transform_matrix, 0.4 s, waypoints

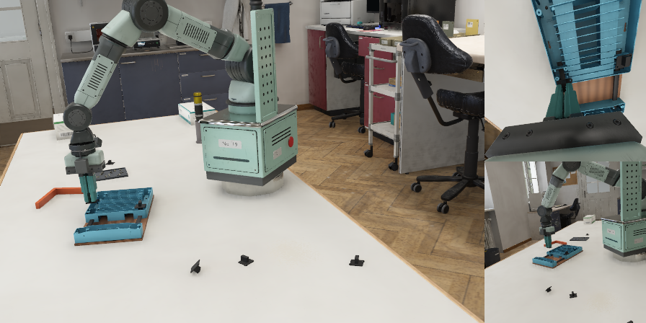R 273 422 841, -3 3 -100, -85 -52 1, 7. Camera -783 1411 1347, 48 -83 -30, -87 -48 -6
matrix: 0.520 -0.854 -0.035 0.273 -0.853 -0.521 0.031 0.422 -0.044 0.014 -0.999 0.841; gripper: 0.007

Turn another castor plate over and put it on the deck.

matrix: 0.533 -0.846 0.003 0.284 -0.846 -0.533 -0.004 0.413 0.004 0.000 -1.000 0.831; gripper: 0.000
